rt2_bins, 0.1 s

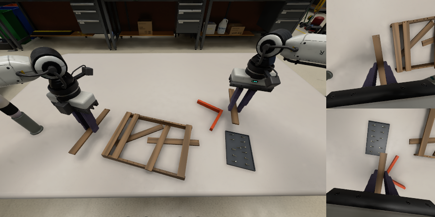R 516 -297 93, 0 0 -100, 26 97 0, 24. L 430 273 78, -4 1 -100, -28 -96 1, 24. Base. Head 0 48. Camera 149 0 498, 67 0 -74, 0 -100 0

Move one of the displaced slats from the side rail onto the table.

0 128 128 128 128 128 128 255 131 141 124 127 127 129 255 128 128 128 128 128
